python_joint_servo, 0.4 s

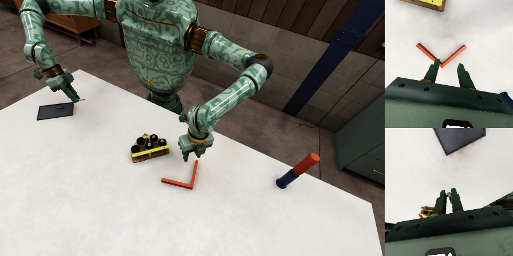R joints 107 49 -111 104 -90 67 83, 490 -169 107, -6 39 -92, -83 -53 -17, 14. L joints 125 67 -126 95 -108 89 -133, 497 435 133, 0 0 -100, -76 65 0, 43. Torso joints 252. Base. Camera 852 522 711, -63 -19 -75, -44 89 14
right.servo_j([1.868, 0.848, -1.933, 1.814, -1.566, 1.174, 1.455])
right.gripper.move(0.014)
left.servo_j([2.182, 1.173, -2.206, 1.653, -1.888, 1.558, -2.327])
left.gripper.move(0.043)
torso.move(0.252)
base.move(0.000, 0.000, 0.000)

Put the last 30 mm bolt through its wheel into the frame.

right.servo_j([1.839, 0.819, -1.890, 1.834, -1.491, 1.061, 1.226])
right.gripper.move(0.000)
left.servo_j([2.184, 1.175, -2.205, 1.655, -1.888, 1.559, -2.328])
